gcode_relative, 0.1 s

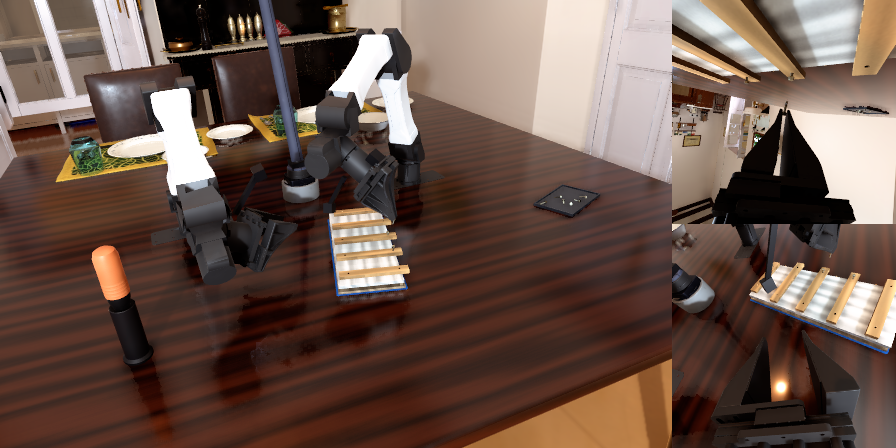R 326 -128 99, -31 81 -50, 94 35 -2, 45. L 361 91 76, 61 51 -60, -62 79 4, 6. Camera 1188 -324 542, -84 29 -46, 36 93 -7

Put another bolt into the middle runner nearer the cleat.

T2 G91 G1 X-6.5 Y-20.1 Z-0.8 A0.2 B-1.9 C-2.4 S0.0
